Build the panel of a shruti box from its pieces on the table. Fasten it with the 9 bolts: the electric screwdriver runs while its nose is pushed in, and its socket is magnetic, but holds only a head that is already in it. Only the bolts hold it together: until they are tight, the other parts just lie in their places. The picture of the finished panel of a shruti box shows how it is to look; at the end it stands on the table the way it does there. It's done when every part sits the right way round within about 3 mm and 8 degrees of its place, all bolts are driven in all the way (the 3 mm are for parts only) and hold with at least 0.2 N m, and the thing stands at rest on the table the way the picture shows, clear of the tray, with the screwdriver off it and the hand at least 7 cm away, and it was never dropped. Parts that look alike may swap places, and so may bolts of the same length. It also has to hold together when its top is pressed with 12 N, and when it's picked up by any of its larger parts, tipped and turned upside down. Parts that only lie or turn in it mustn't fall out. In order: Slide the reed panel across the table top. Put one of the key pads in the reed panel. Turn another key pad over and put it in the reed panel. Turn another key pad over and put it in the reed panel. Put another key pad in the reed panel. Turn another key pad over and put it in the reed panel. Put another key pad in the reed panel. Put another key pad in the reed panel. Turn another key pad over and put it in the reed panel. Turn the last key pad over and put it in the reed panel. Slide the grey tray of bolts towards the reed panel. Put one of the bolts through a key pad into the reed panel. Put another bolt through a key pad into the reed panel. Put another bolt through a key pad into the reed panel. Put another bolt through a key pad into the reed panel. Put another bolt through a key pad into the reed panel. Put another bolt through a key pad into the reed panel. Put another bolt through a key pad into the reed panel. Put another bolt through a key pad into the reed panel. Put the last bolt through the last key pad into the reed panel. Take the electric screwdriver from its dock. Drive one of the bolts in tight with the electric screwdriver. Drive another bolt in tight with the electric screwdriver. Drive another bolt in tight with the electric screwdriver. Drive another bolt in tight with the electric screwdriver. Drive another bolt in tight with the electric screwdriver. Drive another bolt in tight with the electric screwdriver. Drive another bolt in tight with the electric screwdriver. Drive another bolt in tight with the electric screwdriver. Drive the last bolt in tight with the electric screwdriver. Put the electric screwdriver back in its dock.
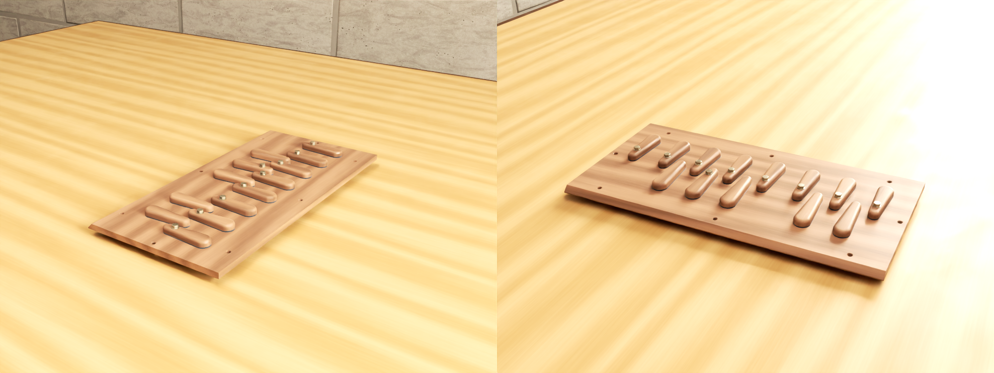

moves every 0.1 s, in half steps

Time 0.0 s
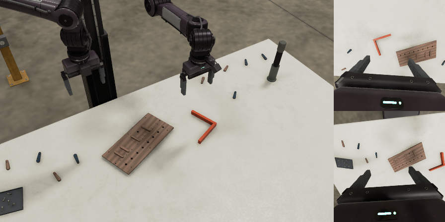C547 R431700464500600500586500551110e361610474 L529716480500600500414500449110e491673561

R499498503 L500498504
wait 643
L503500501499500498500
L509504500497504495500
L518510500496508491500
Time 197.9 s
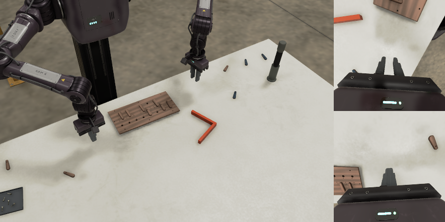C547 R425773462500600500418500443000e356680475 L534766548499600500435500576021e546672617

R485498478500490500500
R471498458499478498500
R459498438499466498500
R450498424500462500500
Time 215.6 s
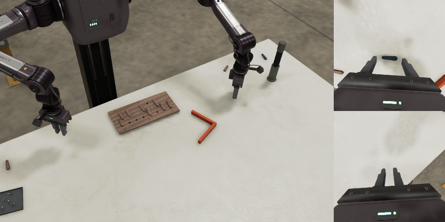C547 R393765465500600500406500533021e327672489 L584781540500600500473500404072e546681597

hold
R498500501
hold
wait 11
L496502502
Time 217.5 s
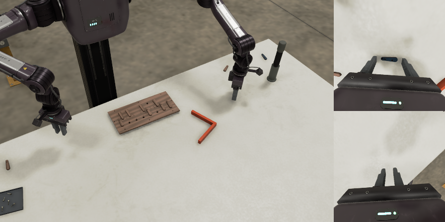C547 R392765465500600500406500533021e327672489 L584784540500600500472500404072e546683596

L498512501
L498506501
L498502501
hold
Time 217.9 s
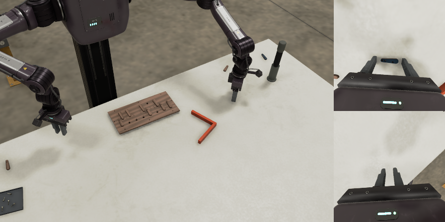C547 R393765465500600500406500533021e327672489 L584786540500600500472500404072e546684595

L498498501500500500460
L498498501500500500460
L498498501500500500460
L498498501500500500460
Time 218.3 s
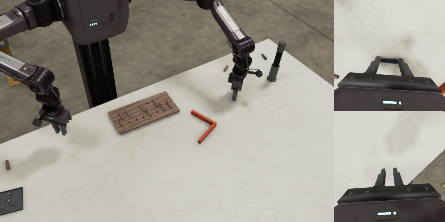C547 R392765465500600500406500533021e327672489 L584786540500600500472500404050e546684595

L499498503499500498460
L497498504499500498490
L496498502500500500490
L498498501500500500490
hold
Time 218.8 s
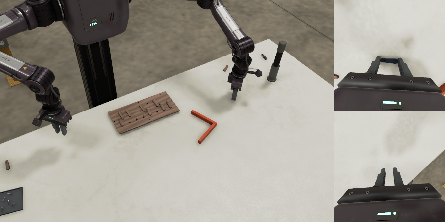C547 R392765465500600500406500533021e327672489 L584786540500600500472500404050e546684596

hold
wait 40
L498492501
L498480501
R502498504502496499511 L494462501498500501500
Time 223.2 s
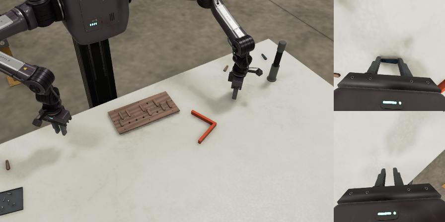C547 R393765465500600500406500533021e327672489 L584784540500600500472500404050e546683596

R510498506506488495500 L480440496495502504500e503472521
R520496510510474489500e508494494 L456434488489504510500
R536492516516454479500 L426452476479506517500
R551490522521438470500 L405472468471508523500
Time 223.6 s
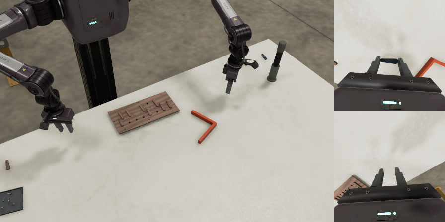C547 R398764467508599509401507513032e328671488 L575772537493599490470489405050e547676605

R556488524520432464500 L398484467467510525500
R559486525518430458500 L397482465467510525500
R559486525515432453500 L395482466467510525500
R559484525511434448500 L395480466467510523500
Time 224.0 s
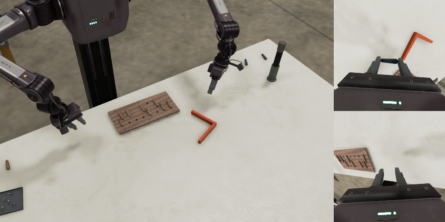C547 R413761473529589535419542460032e331672486 L549768528472590466467458415050e546678617

R557484526507436446500e525502483 L395480466466508521500
R556484524504440440500 L397478465466508521500
R558482523501444437500 L397478465464508522500
R558482523497448435500 L397476465464508522500
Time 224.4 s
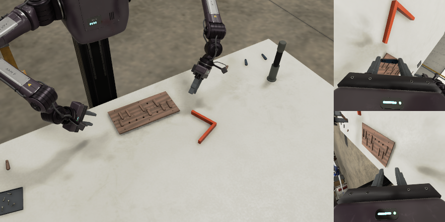C547 R426758478546570554470570435032e336674483 L526763520457573447471433431050e544679625

R560480522496452431500 L397476465465508519500
R557480521494456427500 L399476465465506519500
R555480522492460424500 L399476466463506520500
R554480520489466423500 L400476468462506518500
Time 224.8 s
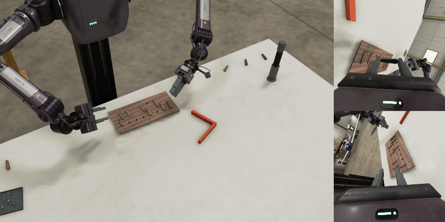C547 R439754483558543569533565432032e343678479 L504757513445550433479414454050e543682626

R554480520487472422500 L400476468462504518500e503526474
R552480521486478420500 L401476470464502517500
R552480521485484418500 L402476472464502517500
R549482523488490424500 L403478474464502517500
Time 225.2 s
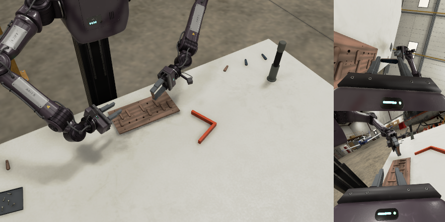C547 R451749487564513576573523435032e350687478 L483752506438522425490403480050e543690620

R543484524490496438500 L407476474466502517500e493560448
R537488526493498457500 L421478478469500515500
R538494533496500478500 L444484485478500510500
R537496535 L466492494487500506500
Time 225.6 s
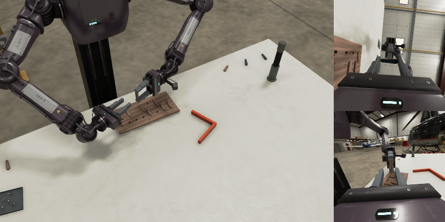C547 R460748494564499577577500436032e355696479 L468748501437501423500400499050e541701611

R528498531 L485496501
R518498524
hold
hold
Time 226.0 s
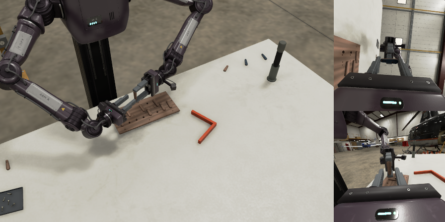C547 R463748497564499577577500436032e356698479 L467748501437500423500400500050e540703610

R498500501
hold
hold
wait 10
R504498509
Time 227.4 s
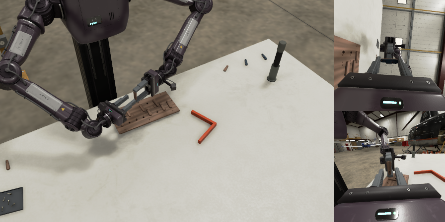C547 R463748497564499577577500436032e356698479 L467748501437500423500400500050e540703610

R511496514
R513496518
R513498518
R510500517
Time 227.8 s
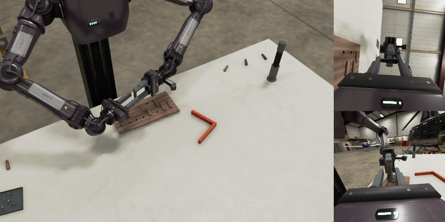C547 R467747501564499577577500436032e357699479 L467748501437500423500400500050e540703610

R509500514
hold
R500498504
R499498503500500500468
R498498501
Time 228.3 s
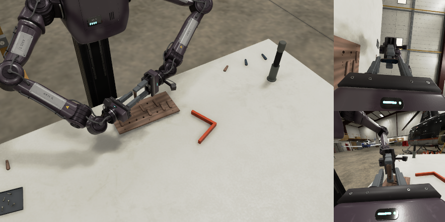C547 R468747502564499577577500436032e358699479 L467748501437500423500400500050e540703610

hold
hold
hold
hold
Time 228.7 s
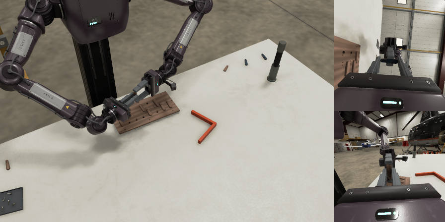C547 R468747502564499577577500436013e358699479 L467748501437500423500400500050e540703610

hold
hold
hold
hold
hold
hold
R498498501500500500500
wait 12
L499500503500500500518
hold
hold
hold
hold
hold
hold
hold
hold
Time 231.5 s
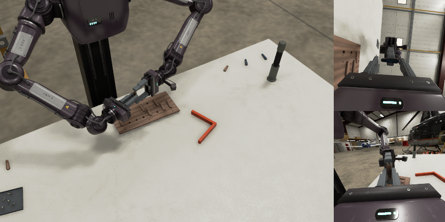C547 R468747502564499577577500436013e358699479 L467748501437500423500400500068e540703610

R499500503
hold
R494500496 L505498506
R484500485 L513498518
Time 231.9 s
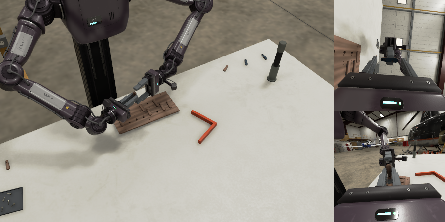C547 R467747501564499577577500436013e358699479 L468748502437500423500400500068e541703611

R480508481501500515500 L528500535499500498500
R482518486500502542500 L545502552499500494500
R490524494499506563500 L556508557500502473500
R498528501501510575500 L563516552503506441500
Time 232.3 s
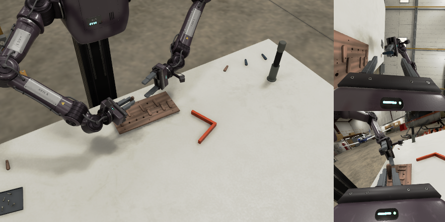C547 R464752498563521575570527434013e356693477 L478750513437510423485401500068e542694621

R502530504500518582500 L568522545503512423500
R501532506498524583500 L570524544505518418500
R501532506496530580500 L570524544506524420500
R501530506494536576500 L569524547509530422500
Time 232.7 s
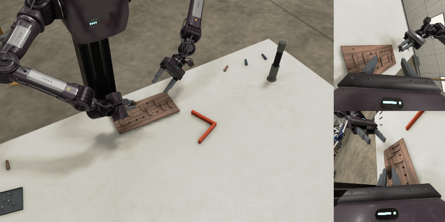C547 R465759499551559562526558423013e359685475 L494755523445550433431428504068e541680633

R499530507490542571500e541474489 L572524548511536426500
R499530507487546569500 L574522547514542427500
R500528504485552565500 L574520547515546430500
R499526503481556562500 L576520548520550435500
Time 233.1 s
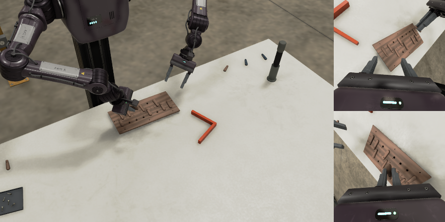C547 R465766500532587539466548419013e370681473 L511760533463581455408472526068e540676635

R499526503477560558500 L576520548524554440500
R499524503474562552500 L575518546528556442500
R497522504471562545500 L573514545528556449500
R496520500469558537500e603488521 L568512545532556456500e519502438
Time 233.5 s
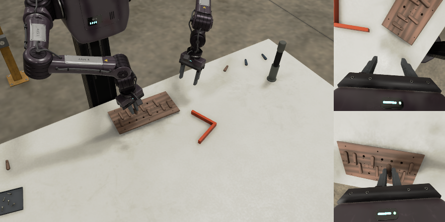C547 R465772501507599510421512440013e390680474 L527765544487598485421499561068e543677627

R496524502476542525500e586482523 L553508537528546466500
R499532503486522513500 L535502523521530479500
R497534504495508504500 L516502515513516489500
R496532502
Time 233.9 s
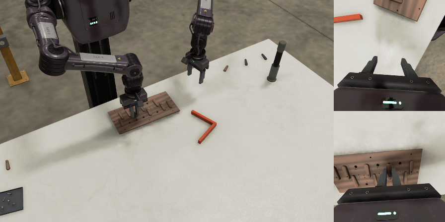C547 R465779501499600500412499453013e402679478 L535766549499600499435500576068e545677619

R498522501
R499508503500500500500
hold
hold
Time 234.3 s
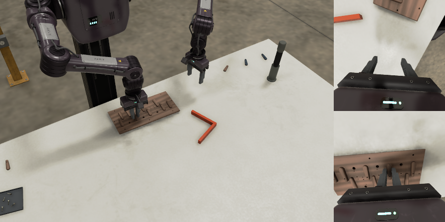C547 R465781501498600500412499453013e403681478 L535766549499600499435500576068e545677619

hold
L497498499
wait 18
R496500502500502500500
hold
R496502500e503496501
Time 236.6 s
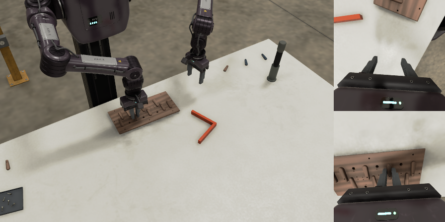C547 R465781501498600500411499454013e403681478 L535766549499600499435500576068e545677619

R497504499
R498504501
R498504501
R498502501
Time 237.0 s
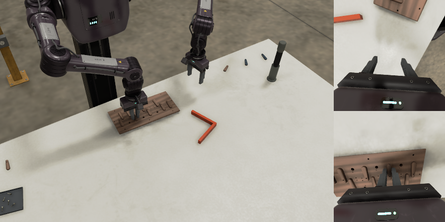C547 R465782501498600500411499454013e403681478 L535766549499600499435500576068e545677619

R496502502
hold
L498498501
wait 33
R496502502500500500514
R496502502500500500508
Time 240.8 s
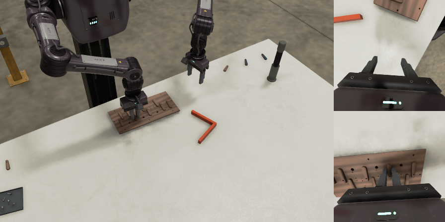C547 R465782501499600500411499454013e403681478 L535766549499600499435500576068e545677619

hold
hold
hold
hold
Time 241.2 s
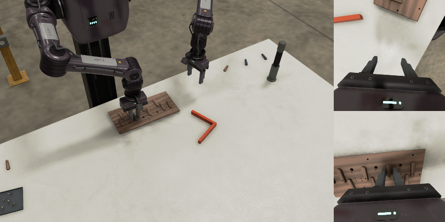C547 R464782501499600500411499454021e403681478 L535766549499600499435500576068e545677619

R501500502 L499498503502500499464
R501486502 L507500510
R498470501502502499500 L518502518499496498500
R478452491500514500500 L533504537497490499500
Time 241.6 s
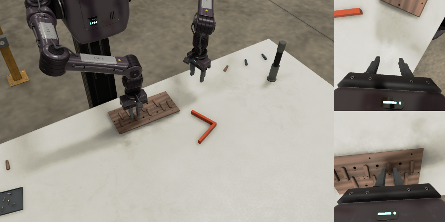C547 R464778501499600500410499456021e403679478 L538766551499600499433500574047e545677621

R454442478499530498500 L550506553500486500500
R429456468499546498500e430460478 L562506563500484500500
R411480459500558500500 L565508566500484500500e480496552
R404492453500562500500e404488486 L569510569500484500500
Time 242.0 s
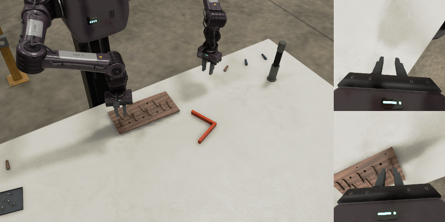C547 R448771493499600500400499492021e386673473 L552769566499600500424499566032e541674633

R402494454500564500500 L570510571500484500500e482502540
R406488452500564500500e399492502 L572506565499482498500
R402492454501564502500 L567512570502482499500e486508527
R404490453500564500500e401494517 L569506564499484498500
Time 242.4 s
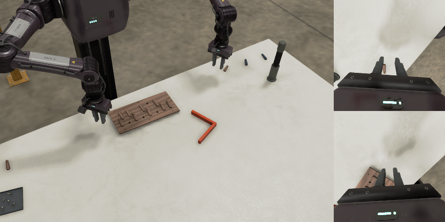C547 R430768483500600500406500535021e362672473 L565771577499600499418500557032e538672640

R401496457500564500500 L578506574500482500500
R404490453498562501500 L568518567500482500500
R401492457501562502500 L536536543500490500500
R405492455500562500500 L515534517
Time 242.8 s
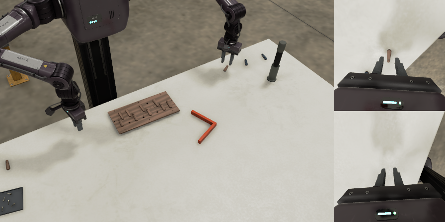C547 R408766473500600500434500575021e340672481 L579776590499600499412499548032e537673642

R410494457500558500500 L503528505e505510491
R431494467500544500500 L498516501
R456494479500528500500
R478496491500514500500
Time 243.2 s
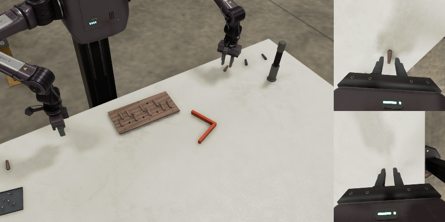C547 R393765465500600500465500594021e328673489 L579780591499600499412500548032e538675641

R493500499
hold
hold
hold
hold
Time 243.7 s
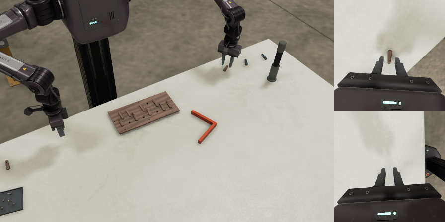C547 R393765465500600500465500594021e327673489 L579780591499600499412500548032e538675641

hold
hold
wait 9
L496506500499498498500
L496514500
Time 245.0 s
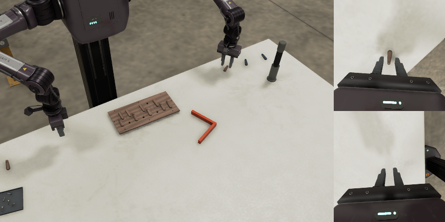C547 R393765465500600500465500594021e327673489 L579781591500600499412500547032e538675641

L498518501
L500518500
L498516501502500499500
L498512501
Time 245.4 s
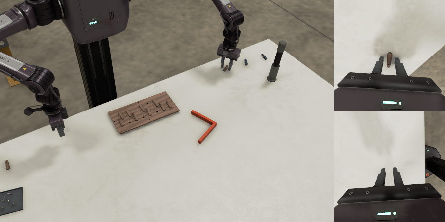C547 R393765465500600500465500594021e327673489 L579785590500600500412500547032e539675639

L498506501
hold
hold
L498498501500500500468
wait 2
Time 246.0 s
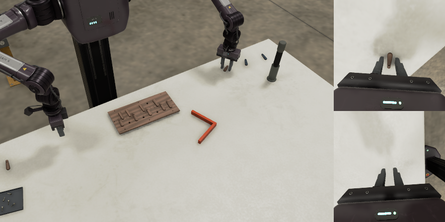C547 R393765465500600500465500594021e327673489 L579786591500600500412500547032e539675638

hold
hold
hold
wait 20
L498494501
